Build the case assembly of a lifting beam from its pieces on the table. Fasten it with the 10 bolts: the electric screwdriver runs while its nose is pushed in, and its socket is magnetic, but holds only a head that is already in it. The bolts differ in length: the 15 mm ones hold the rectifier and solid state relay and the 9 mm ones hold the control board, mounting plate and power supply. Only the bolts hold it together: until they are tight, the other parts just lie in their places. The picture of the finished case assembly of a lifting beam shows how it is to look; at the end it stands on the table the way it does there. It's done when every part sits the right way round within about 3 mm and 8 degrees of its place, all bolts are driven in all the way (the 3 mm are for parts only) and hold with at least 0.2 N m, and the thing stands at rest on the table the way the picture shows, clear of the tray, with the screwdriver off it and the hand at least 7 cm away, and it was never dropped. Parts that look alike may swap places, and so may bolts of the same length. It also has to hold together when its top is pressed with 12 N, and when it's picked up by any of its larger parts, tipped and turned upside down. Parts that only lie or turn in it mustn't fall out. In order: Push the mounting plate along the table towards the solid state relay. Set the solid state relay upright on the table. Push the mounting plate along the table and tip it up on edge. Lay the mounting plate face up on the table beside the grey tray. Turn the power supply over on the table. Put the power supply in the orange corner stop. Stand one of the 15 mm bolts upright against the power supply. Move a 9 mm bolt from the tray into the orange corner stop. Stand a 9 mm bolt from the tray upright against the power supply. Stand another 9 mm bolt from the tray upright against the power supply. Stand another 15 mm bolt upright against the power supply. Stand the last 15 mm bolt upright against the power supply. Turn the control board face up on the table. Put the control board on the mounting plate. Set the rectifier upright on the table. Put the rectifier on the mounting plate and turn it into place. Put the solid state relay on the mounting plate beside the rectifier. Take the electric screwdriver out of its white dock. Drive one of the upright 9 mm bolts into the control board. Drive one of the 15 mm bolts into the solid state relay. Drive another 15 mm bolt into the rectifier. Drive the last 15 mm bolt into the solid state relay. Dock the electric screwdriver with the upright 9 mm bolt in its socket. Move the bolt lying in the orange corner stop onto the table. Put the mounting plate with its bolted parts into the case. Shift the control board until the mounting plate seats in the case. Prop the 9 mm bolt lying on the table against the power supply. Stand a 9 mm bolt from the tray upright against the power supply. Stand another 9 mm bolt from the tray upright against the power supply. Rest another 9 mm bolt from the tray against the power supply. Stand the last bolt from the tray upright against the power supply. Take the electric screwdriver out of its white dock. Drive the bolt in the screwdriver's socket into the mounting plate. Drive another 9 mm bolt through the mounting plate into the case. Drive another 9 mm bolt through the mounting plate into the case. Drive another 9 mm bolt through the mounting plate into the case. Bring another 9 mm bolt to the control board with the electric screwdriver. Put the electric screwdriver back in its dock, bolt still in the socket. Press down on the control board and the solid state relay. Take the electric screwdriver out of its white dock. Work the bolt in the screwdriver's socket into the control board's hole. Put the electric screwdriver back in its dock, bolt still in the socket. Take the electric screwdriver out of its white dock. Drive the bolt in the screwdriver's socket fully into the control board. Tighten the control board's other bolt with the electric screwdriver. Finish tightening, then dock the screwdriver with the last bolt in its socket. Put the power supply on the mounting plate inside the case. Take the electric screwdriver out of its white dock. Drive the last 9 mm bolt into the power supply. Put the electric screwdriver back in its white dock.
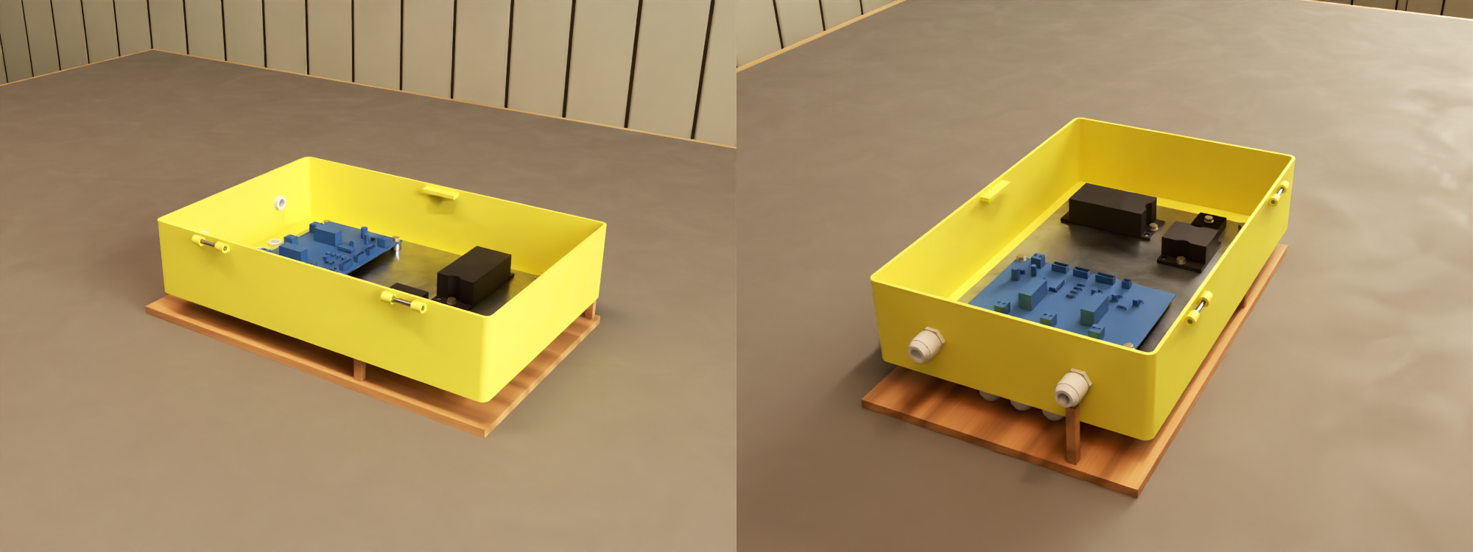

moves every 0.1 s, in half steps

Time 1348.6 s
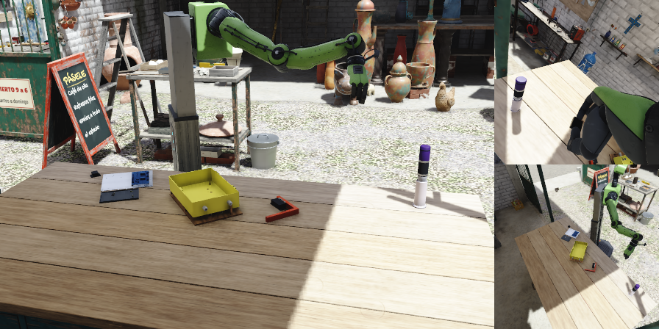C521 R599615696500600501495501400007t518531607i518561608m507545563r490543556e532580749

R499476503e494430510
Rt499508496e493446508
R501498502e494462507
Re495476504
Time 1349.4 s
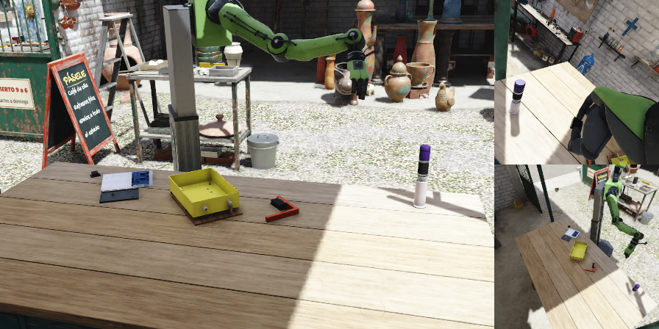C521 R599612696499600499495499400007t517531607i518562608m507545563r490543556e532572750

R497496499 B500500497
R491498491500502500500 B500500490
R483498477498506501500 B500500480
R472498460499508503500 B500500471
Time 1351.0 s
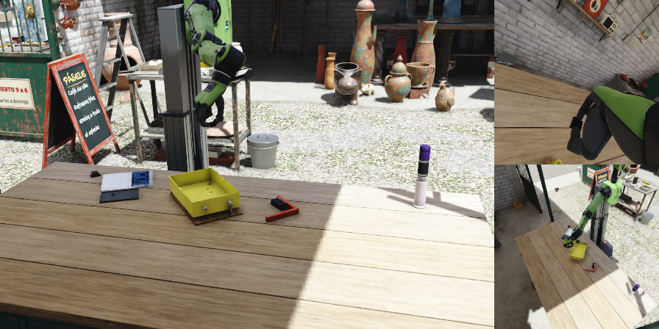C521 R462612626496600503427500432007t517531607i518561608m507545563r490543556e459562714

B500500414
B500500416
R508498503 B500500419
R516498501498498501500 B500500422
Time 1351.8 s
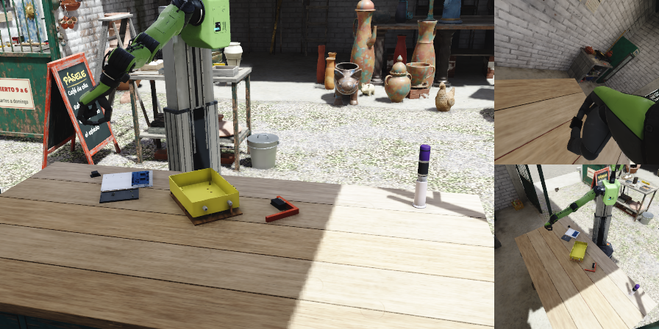C521 R374612639498600504406499467007t517531607i518561608m507545563r490543556e404564721

R548498493498494501500 B500500453
R550498489498492501500 B500500461
R552498489497490499500 B500500470
R556500487497490499500 B500500479
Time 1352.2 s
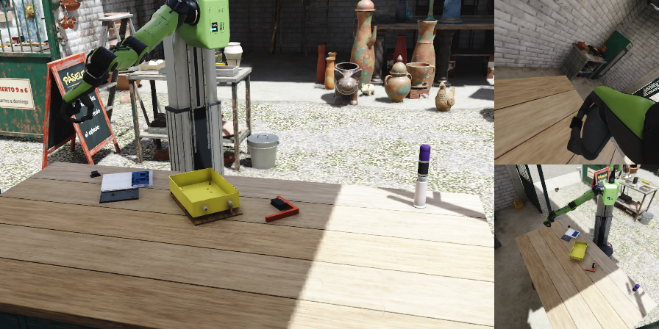C521 R360612646498600502404498473007t517531607i518561608m507545563r490543556e393568727

R558500488497490499500 B500500488
R558500488499490498500
R552498489499492498500
R540498490499494498500
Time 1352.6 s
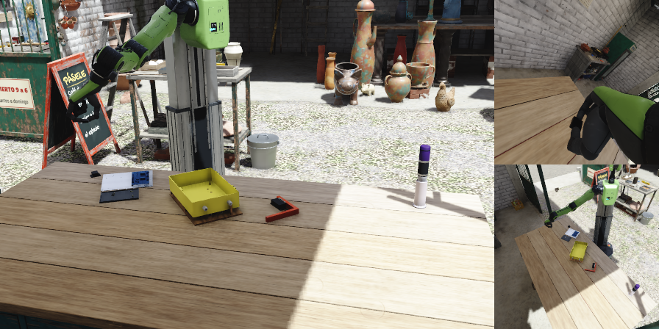C521 R367612646499600501405499469007t517531607i518561608m507545563r490543556e393571728

R523500493499496498500
R510500498
hold
hold
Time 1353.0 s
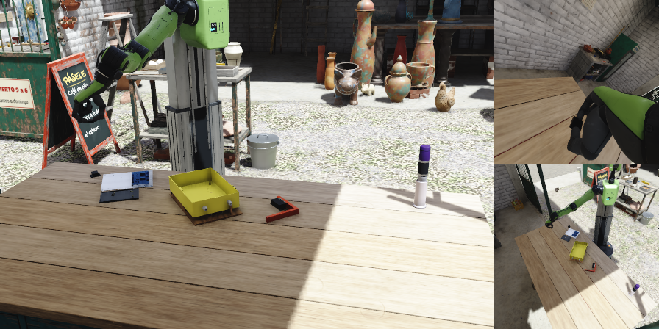C521 R371612645500600500406500467007t517531607i518561608m507545563r490543556e395572728

hold
hold
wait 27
R499506503501498502500
R492526506503496505500
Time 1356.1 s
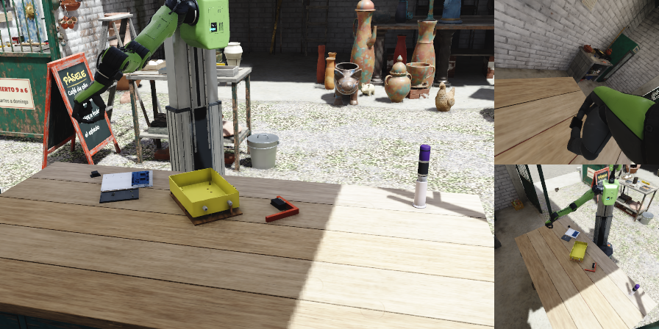C521 R370613645499600501406499466007t517531607i518561608m507545563r490543556e395572728

R484548512502492510500
R475568516502488514500
R467580520503484516500
R459586526504482518500
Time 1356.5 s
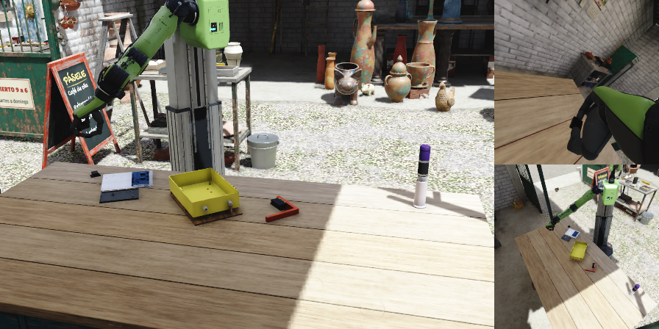C521 R364627649488599503410490458007t517531607i518561608m507545563r490543556e392578732

R455588530503478521500
R452586534501474522500
R452584534500472520500
R455578535501468517500
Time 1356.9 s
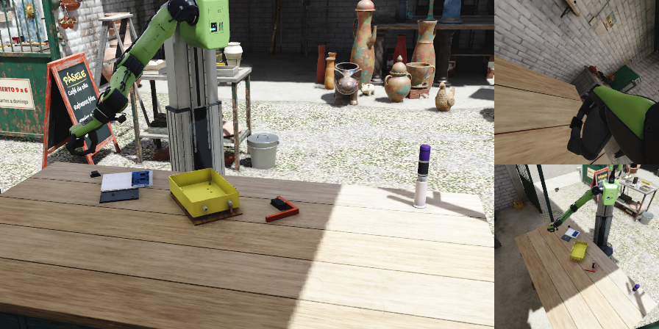C521 R354645656474596500422479442007t517531607i518561608m507545563r490543556e384586742

R457574536502466514500
R462566538502464513500
R468562540502464508500
R475558541503464505500
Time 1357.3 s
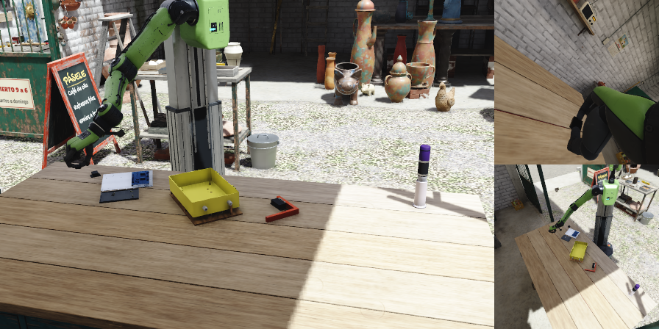C521 R346659663466594494441474424007t517531607i518561608m507545563r490543556e375590753

R483556543504464503500
R489554547505464502500
R494552554506464499500
R499552563507464497500
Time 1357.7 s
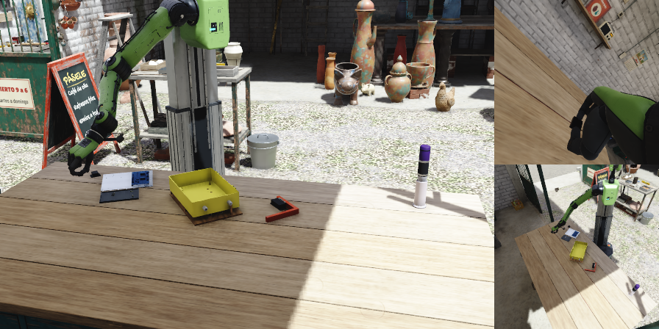C521 R343670673468594489463477410007t517531607i518561608m507545563r490543556e367590762

R502554570511464495500
R505554577512464492500
R509552584513466490500
R510548592515470489500
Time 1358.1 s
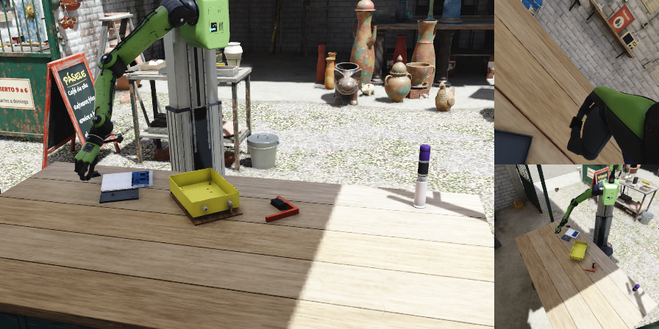C521 R345680689476597490486487402007t517531607i518561608m507545563r490543556e360588772

R510546597515472489500
R508542600516476486500
R507536599516478486500
R506530601516480486500
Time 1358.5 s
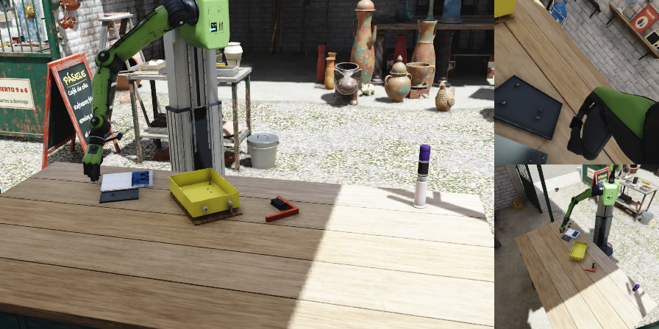C521 R346689710485599497503498400007t517531607i518561608m507545563r490543556e355585781

R505526604516482488500
R505520604516484488500
R503516600514488487500
R502512592512490488500
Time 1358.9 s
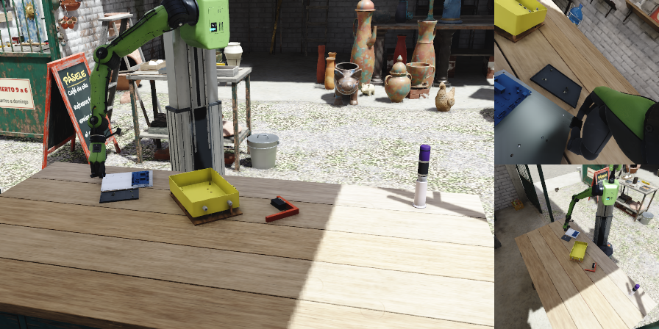C521 R347694731494600507513507401007t517531607i518561608m507545563r490543556e351582789

R501508581511492490500
R501506568510494493500
R500504555508496494500
R498504538
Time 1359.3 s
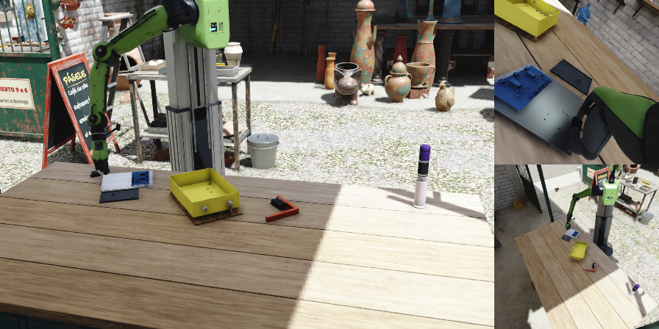C521 R347695744499599513518513402007t517531607i518561608m507545563r490543556e349580794

R498506523501498497500
R499510512
R500512504498500501500
R502508499
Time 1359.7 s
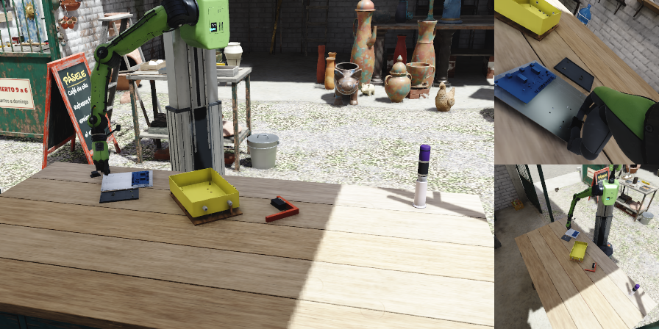C521 R347697746499599512518512402007t517531607i518561608m507545563r490543556e350582796

hold
hold
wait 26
R500506500497502499500
R498514501
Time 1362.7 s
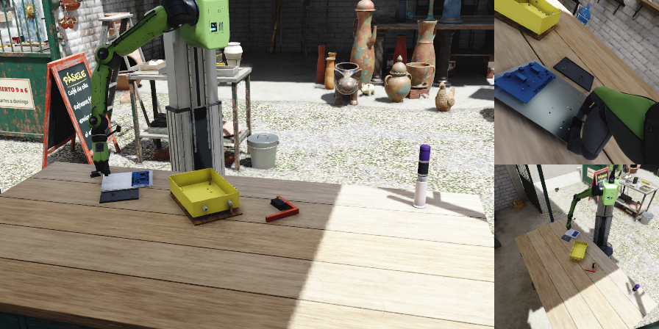C521 R347698746499599511517511402007t517531607i518561608m507545563r490543556e350583796

R500514500497502499500
R500512500498500501500
R500508500498500501500
R500506500
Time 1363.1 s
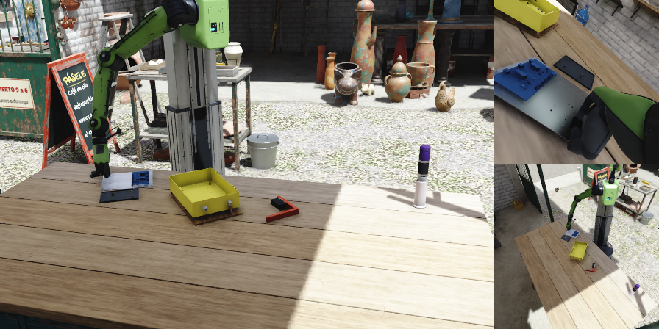C521 R347700746499600510517510402007t517531607i518561608m507545563r490543556e352586797

hold
hold
R500500500
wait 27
R500502500
R500504500498500501500
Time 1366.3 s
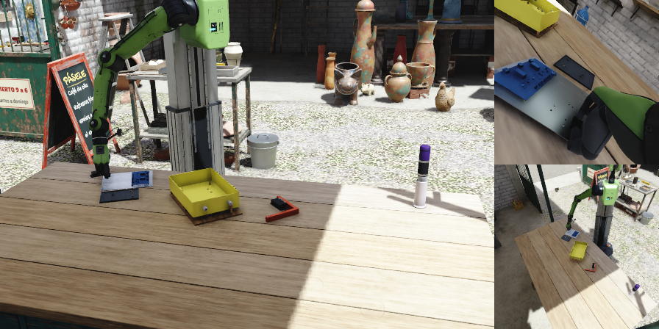C521 R347701746499600509517509402007t517531607i518561608m507545563r490543556e353587798

R500506500
hold
R500504500
R500504500
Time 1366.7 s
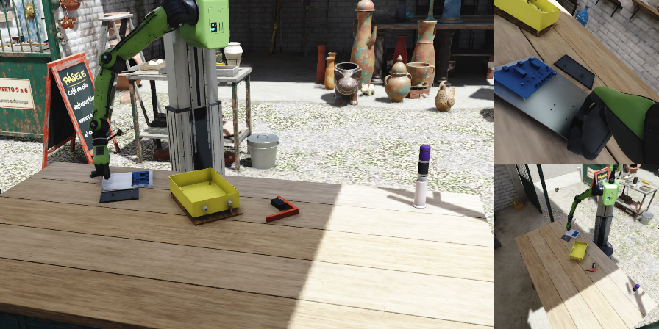C521 R347702746499600508517508402007t517531607i518561608m507545563r490543556e354588798

hold
Ri502490495
hold
hold
hold
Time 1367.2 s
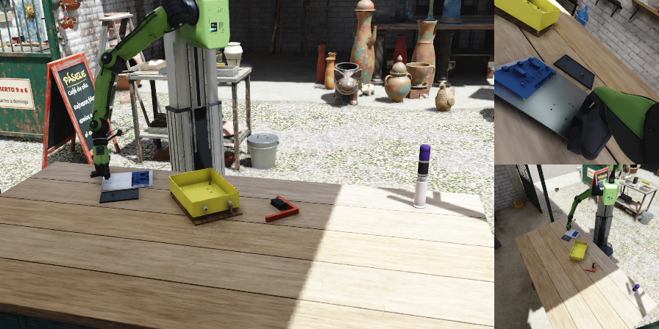C521 R347702746499600508517508402007t518531607i518561608m507545563r490543556e354588798

Rt500506497i501492496
Rt500502499i500497499
Rt500499500i500501500
Rt500497500i500502500
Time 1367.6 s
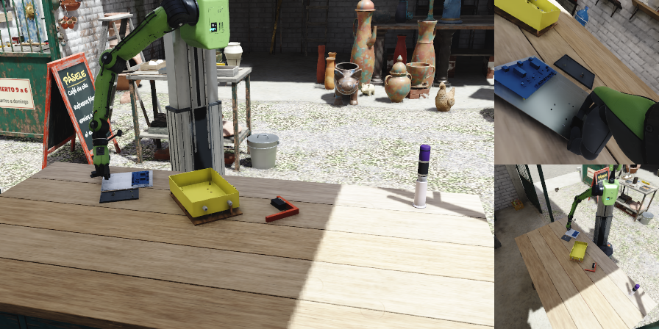C521 R347702746499600508517508402008t518530607i518562608m507545563r490543556e354588798

R501502502t500496500i500503500
Rt500495501i500504500
Rt499497500i499505500m500499505r500498504
Rm500498507r500497506
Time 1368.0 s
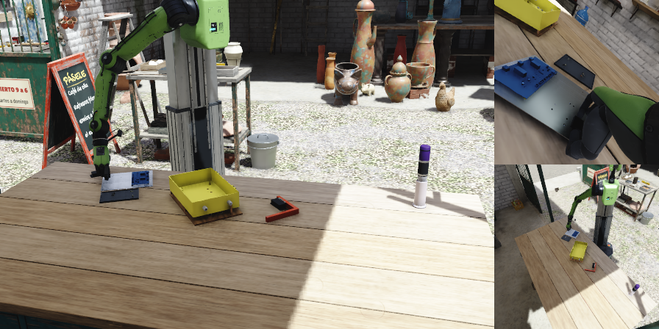C521 R347702746499600508517508402015t517526607i517567608m507544565r490541558e354589798

R500500500500500500500m500499509r500498508
hold
Rm500501504r500500504
hold
hold
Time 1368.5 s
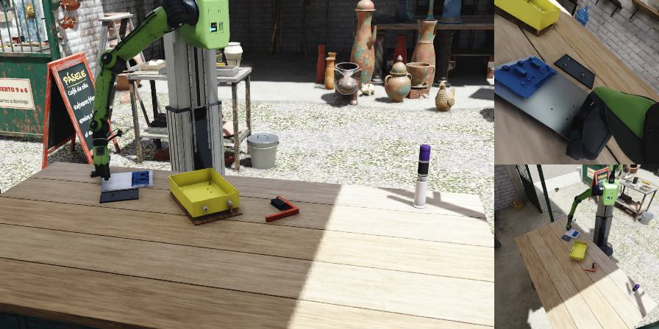C521 R347702746499600508517508402016t517525607i517568608m507544574r490540566e354589798

Rr500500501
hold
R500498500m500500501
R500494500
R500490500502500499500
R500488500
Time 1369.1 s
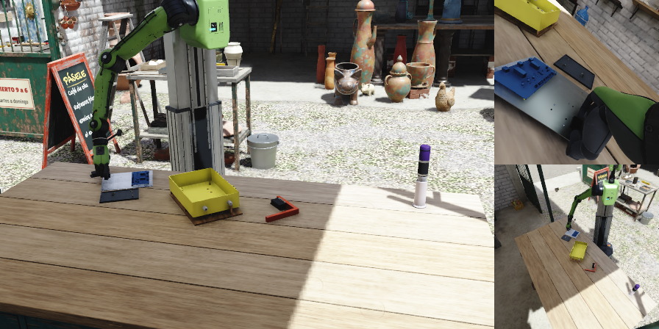C521 R347701746499600509517509402016t517525607i517568608m507544574r490540566e353588798

R500482500504500498500
R500476500505500497500
R502472499506500499500
R500472500506500499500
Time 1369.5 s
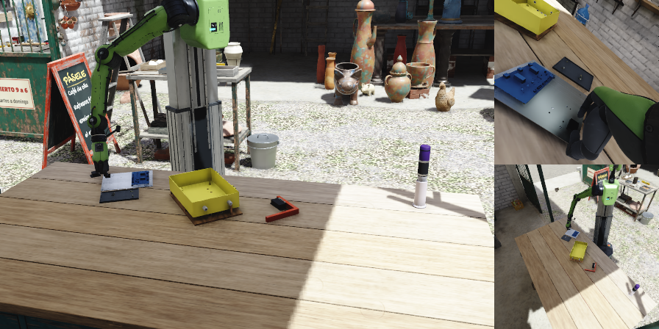C521 R347697746500599512517512402016t517525607i517568608m507544574r490540566e350582796

R501480502
R501490502502500499500
hold
hold
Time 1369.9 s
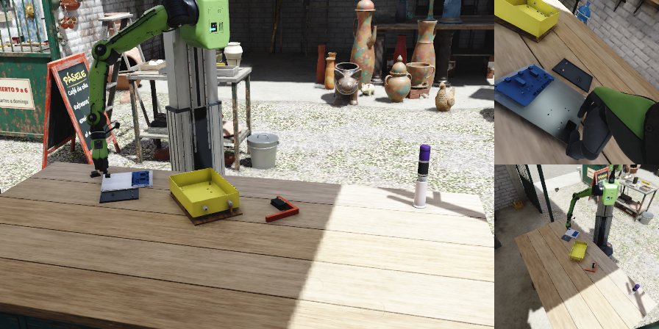C521 R347694746500599514517514402016t517525607i517568608m507544574r490540566e348579795

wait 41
R502502499
R502506499499500503500
R502514499497500504500
R502522499495500503500
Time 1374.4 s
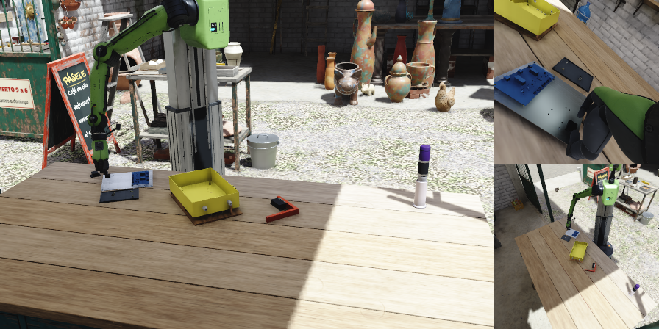C521 R347696746499599513517513402016t517525607i517568608m507544574r490540566e349580795

R501524502495500503500
R500522500496500502500
R500518500496500502500
R502514499
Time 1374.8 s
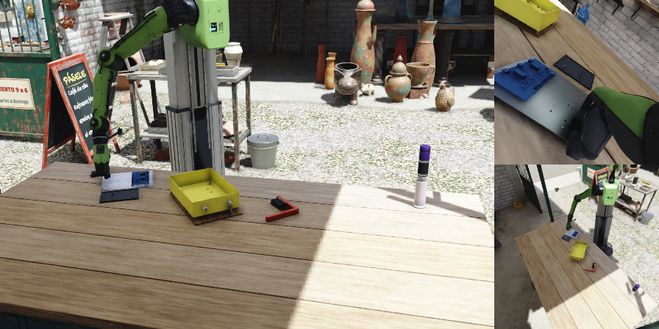C521 R347701746498599510517510402016t517525607i517568608m507544574r490540566e352586797

R503510501498500501500
R500506500
hold
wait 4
Rt501504500i501496500
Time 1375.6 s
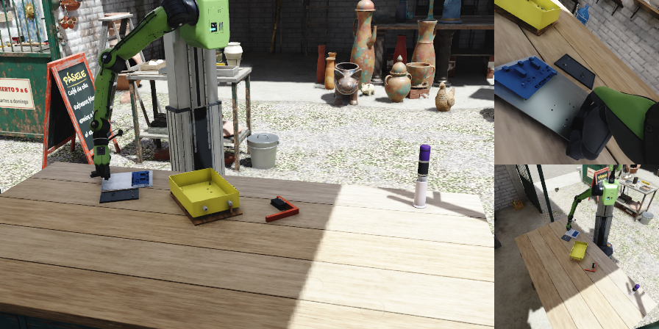C521 R347702746497600509517509402016t517525607i517568608m507544574r490540566e353588798

Rt501505500i501495500
Ri501495500
Ri500495500
Ri500495500
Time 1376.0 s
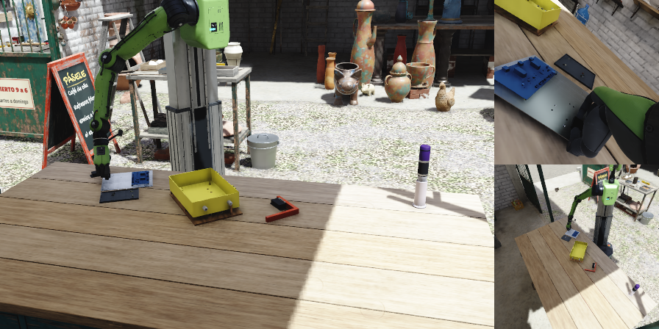C521 R347702746497600509517509402009t518530607i518563608m507544574r490540566e353588798

Rt500499499i500499499
Rt500503498i501496498m500500498r500501498
Rt500507496i501494496m500500497r500500497
Rt500508496i501493496m500500497r500500497
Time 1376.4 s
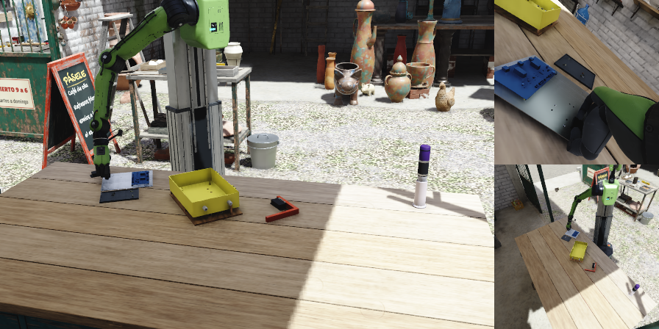C521 R347702746497600509517509402008t518530606i518562607m507544573r490541564e353588798

Rt501509497i502490496m500500497r500500497
Rm500500497r500500497
Rm500500497r500500497
Rm500500497r500500497
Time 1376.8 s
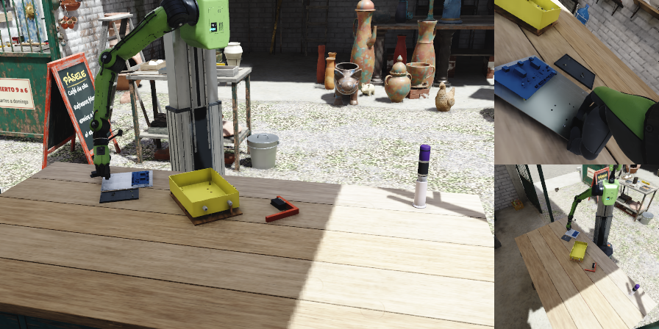C521 R347702746497600509517509402007t518531607i519561608m507544569r490540561e353588798

Rm500500497r500501497
Rm500500497r500501497
Rm500500497
Rm500500497r500501498
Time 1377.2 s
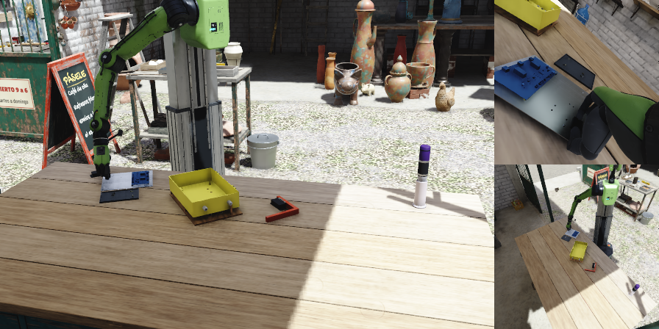C521 R347702746497600509517509402007t518531607i519561608m507544565r490541557e353588798

Rm500501498
Rr500502499
Rm500501499
hold
R500496500
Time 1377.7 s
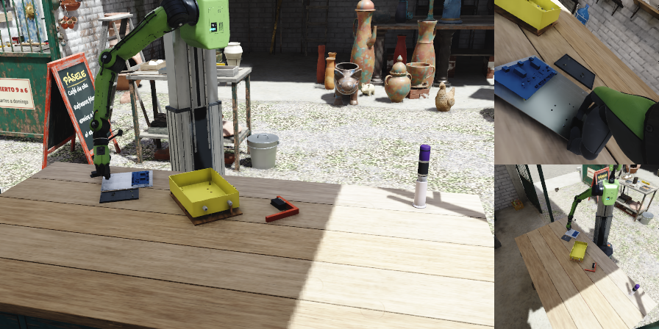C521 R347702746497600509517509402008t518531607i519561608m507545563r490543556e353588798

R500492500502500499500
R500492500
hold
hold
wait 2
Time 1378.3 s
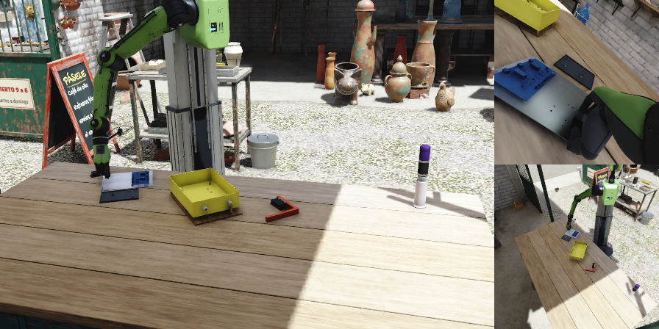C521 R347701746498599510517510402008t518531607i519561608m507545563r490543556e352586797

hold
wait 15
R505498496503506501500
R508496489503514501500
R513492481504522503500
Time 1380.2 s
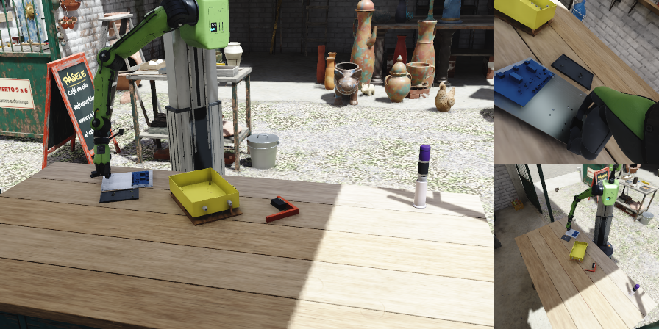C521 R348700745498599511512511401008t518531607i519561608m507545563r490543556e352586797

R516492477504528505500
R517490474503532505500
R518488474501534506500
R520488473498536505500
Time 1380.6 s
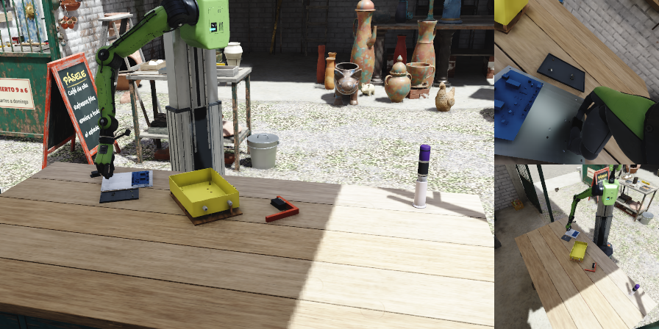C521 R352698739497599514487513402008t518531607i519561608m507545563r490543556e351584795

R521490475498536505500
R520490477496536506500
R521490479496536506500
R522490481494536507500
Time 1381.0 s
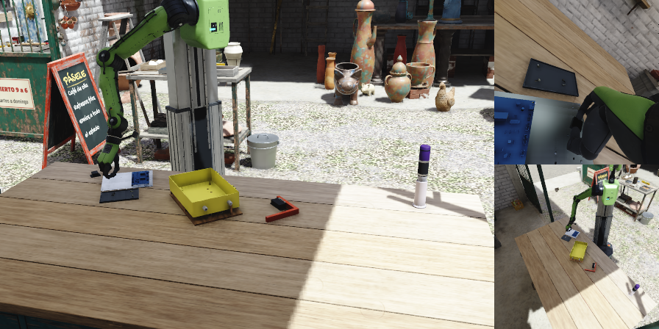C521 R356696735496599512461510408008t518531607i519561608m507545563r490543556e352586794

R522490481494536507500
R521490483494536507500
R521490483494536505500
R522490485494536507500
